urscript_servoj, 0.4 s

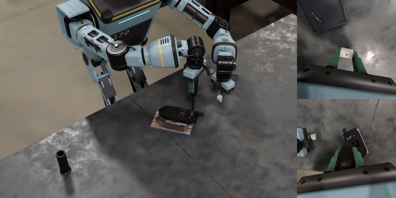R joints 119 1 -82 58 87 -97 37, 591 12 982, 1 0 -100, 35 -94 0, 35. L joints 83 29 -58 82 59 -98 -48, 570 206 794, 0 0 -100, 100 -1 0, 34. Torso joints 402. Base. Camera 1572 -868 2164, -61 40 -69, 58 81 -4
servoj([2.0775, 0.0156, -1.4302, 1.0112, 1.5135, -1.6990, 0.6390]) # right
rq_move(174) # right
servoj([1.4516, 0.5123, -1.0190, 1.4265, 1.0301, -1.7022, -0.8420]) # left
rq_move(177) # left
set_torso([0.402])
set_base([0.000, 0.000, 0.0000])

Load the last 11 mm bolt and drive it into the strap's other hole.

servoj([2.0699, 0.0159, -1.4336, 1.0113, 1.5108, -1.6932, 0.6389]) # right
rq_move(255) # right
servoj([1.4668, 0.5124, -1.0110, 1.4333, 1.0401, -1.7240, -0.8391]) # left
rq_move(191) # left
set_base([0.000, 0.000, -0.0001])
